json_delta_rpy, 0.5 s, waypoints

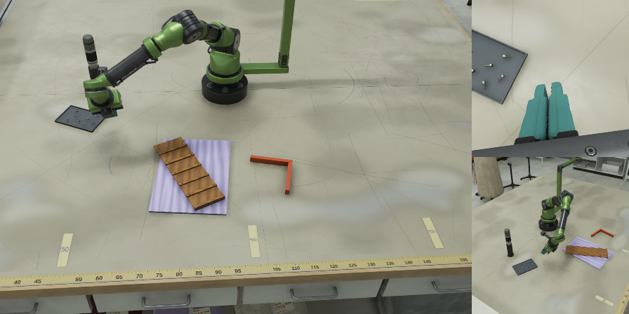R 214 -378 82, -56 3 -83, -14 98 13, 6. Camera 1506 -97 1079, -73 7 -68, 8 100 2

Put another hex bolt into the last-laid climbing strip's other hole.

{"arm": {"position": {"x": 88.0, "y": 108.9, "z": 8.1}, "rotation": {"roll": 4.3, "pitch": -33.4, "yaw": 7.7}, "grip": 0.04}}
